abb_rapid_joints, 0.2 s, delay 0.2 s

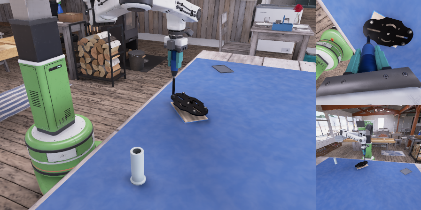R joints 41 105 -99 127 -83 73 8, 632 109 207, 0 0 -100, 97 -24 0, 34. Torso joints 387. Base. Camera 1021 -912 557, -37 81 -46, 91 42 0
MoveAbsJ [41.3,105.2,-99.1,127.1,-82.8,73.4,7.7], vmax, fine, tool0;
g_MoveTo 34.1;
Set_torso [386.6];
Set_base [0.0,0.0,0.0];

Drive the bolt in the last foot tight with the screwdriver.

MoveAbsJ [41.2,105.0,-99.5,127.2,-83.4,73.2,8.0], vmax, fine, tool0;
g_MoveTo 0.0;
